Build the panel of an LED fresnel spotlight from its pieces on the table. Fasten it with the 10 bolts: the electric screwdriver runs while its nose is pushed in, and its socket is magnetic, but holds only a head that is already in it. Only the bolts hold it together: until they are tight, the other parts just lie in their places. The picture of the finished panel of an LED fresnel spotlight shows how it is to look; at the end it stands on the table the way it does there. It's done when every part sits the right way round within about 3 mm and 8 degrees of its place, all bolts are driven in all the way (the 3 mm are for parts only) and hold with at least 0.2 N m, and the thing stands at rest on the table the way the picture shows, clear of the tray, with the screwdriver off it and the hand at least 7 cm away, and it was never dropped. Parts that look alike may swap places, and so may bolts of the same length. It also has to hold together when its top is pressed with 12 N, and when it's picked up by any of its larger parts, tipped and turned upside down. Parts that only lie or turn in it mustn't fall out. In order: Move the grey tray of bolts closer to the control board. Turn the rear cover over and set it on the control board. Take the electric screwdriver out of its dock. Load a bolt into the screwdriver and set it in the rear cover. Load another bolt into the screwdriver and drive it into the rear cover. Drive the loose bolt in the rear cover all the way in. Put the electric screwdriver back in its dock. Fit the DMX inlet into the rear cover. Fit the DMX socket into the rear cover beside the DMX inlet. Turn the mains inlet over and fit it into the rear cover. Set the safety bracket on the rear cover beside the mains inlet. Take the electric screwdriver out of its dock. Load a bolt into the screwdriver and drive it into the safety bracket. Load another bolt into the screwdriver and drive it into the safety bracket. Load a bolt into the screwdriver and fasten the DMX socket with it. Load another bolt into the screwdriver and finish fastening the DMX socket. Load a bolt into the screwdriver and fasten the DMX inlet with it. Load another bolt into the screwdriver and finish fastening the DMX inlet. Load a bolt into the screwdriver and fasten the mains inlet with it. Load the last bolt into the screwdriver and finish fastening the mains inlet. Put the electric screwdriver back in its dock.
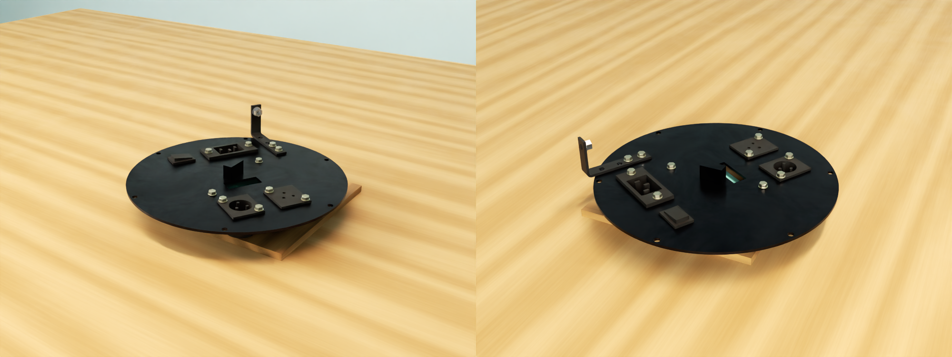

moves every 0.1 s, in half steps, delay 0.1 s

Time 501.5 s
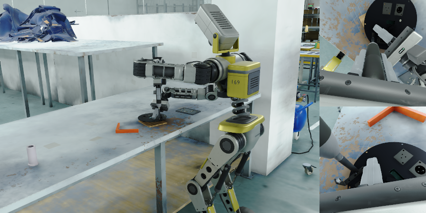C515 R487650728459557429413500550000e581619759 L497618727501600501514499599030e477561657

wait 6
L500500500
hold
L500502500
L500504500
L500506500
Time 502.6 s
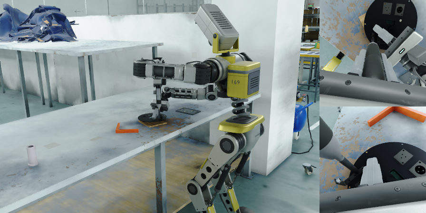C515 R487650728459557429413500550000e581619759 L497619727501600501514499599030e477561657

L500508500
L500512500
L500512500
hold
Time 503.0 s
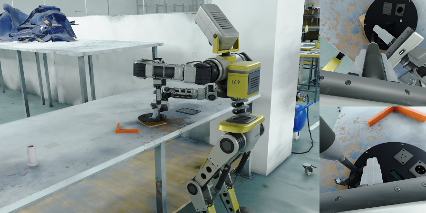C515 R487650728459557429413500550000e581619759 L497620727500600501514499599030e477562657

L500510500
hold
hold
hold
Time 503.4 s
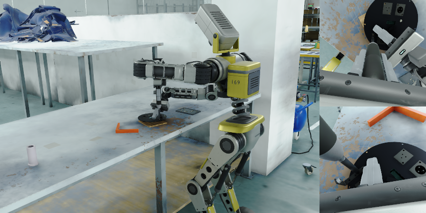C515 R487650728459557429413500550000e581619759 L497620727500600501514499599030e477562657

hold
hold
hold
hold
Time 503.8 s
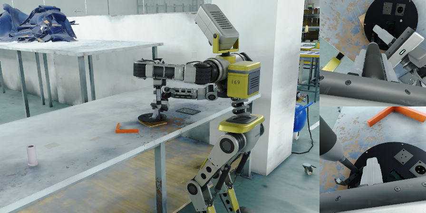C515 R487650728459557429413500550000e581619759 L497620727500600501514499599030e477562657

hold
L500510500
hold
hold
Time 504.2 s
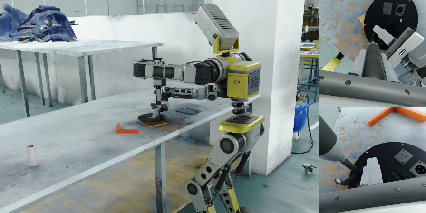C515 R487650728459557429413500550000e581619759 L497620727500600501514499599030e477562657

hold
hold
L500510500
hold
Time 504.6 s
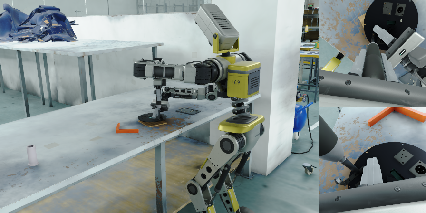C515 R487650728459557429413500550000e581619759 L497620727500600501514499599030e477562657

hold
hold
L500510502
hold
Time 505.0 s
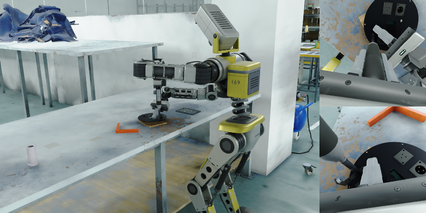C515 R487650728459557429413500550000e581619759 L497621727500600501514499599030e477562657

L500510500
hold
hold
hold
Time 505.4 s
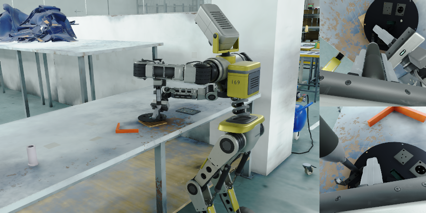C515 R487650728459557429413500550000e581619759 L497621727500600501514499599030e477562657

hold
hold
hold
hold
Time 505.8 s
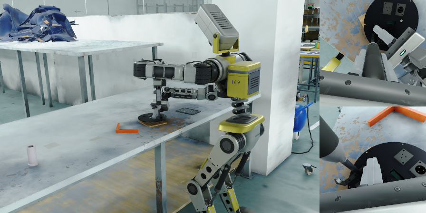C515 R487650728459557429413500550000e581619759 L497621727500600501514499599030e477562657

L500510500
hold
hold
hold
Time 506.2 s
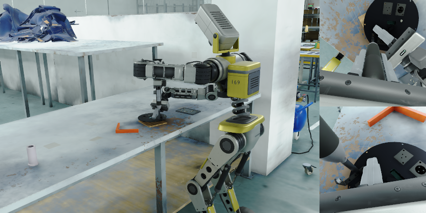C515 R487650728459557429413500550000e581619759 L497621727500600501514499599030e477562657

hold
L500510500
hold
hold
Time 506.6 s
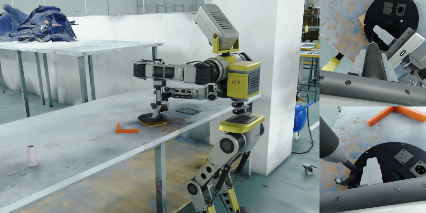C515 R487650728459557429413500550000e581619759 L497621727500600501514499599030e477562657

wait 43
L500508500
L500504500
L500498500
L498494500
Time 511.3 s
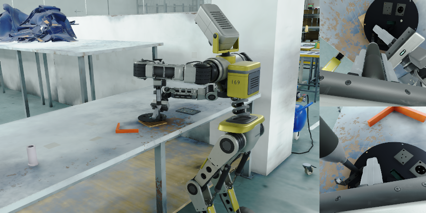C515 R487650728459557429413500550000e581619759 L497621727500600501514499599030e477562657

L498488500
L500482500
L500476500
L500484500
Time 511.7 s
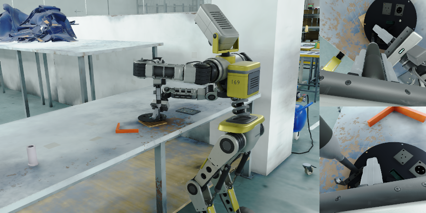C515 R487650728459557429413500550000e581619759 L497618727501600501514499599030e477561657

R500502500 L500492500
R502496500 L500496500
R505484507 L500496500
R510470515 L500494500
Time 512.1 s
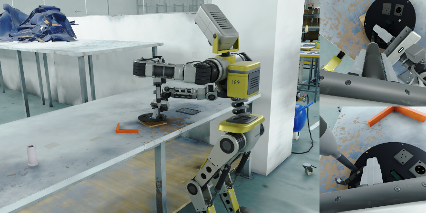C515 R487649728459557429413500550000e581619759 L497617727501600501514499599030e477560657

R517460526504498502514 L500486500
R530454538511492507510 L500476502
R544458552523486513500 L499466508
R557470561536476520500e543490545 L500460516
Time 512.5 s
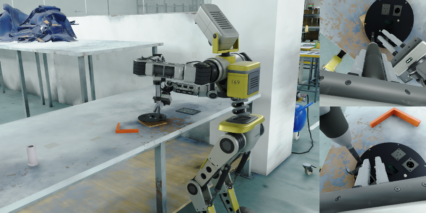C515 R494639737460562433411491545010e587617767 L497612727501600501514499599030e477558657

R569482567547466526500 L507460529
R575490567557458527500 L519466547
R578498570561450527500 L532472566
R582502570562444523500 L546480584
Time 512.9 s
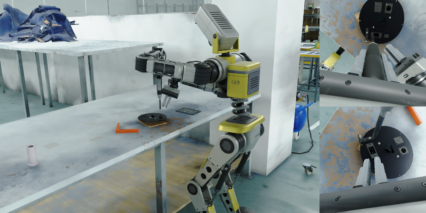C515 R510637752463578450408461506010e599613778 L501604737501600501514499599030e481555668

R582506570560442519500 L555488595
R578512570559440515500e560472533 L559496598
R578520570557438509500 L552500587
R580528572558436505500 L541504561
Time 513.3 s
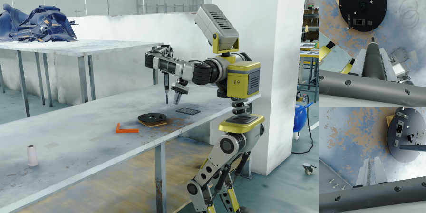C515 R525638765469591471421459455010e610608785 L511603755501600500514500599030e490554683

R578532570554436500500 L526504535
R575536563549438496500 L510502515
R566536556543444493500
R553534545533456492500
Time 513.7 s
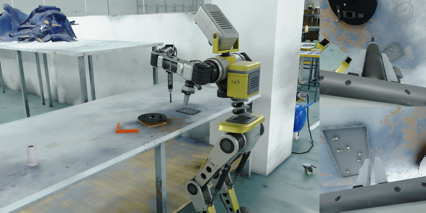C515 R544647781479598498457489410010e627600790 L516604762501600501514499599030e498554692

R535528530521470492500
R518522516511484495500
R507514507504494498500
R502504502502498500500
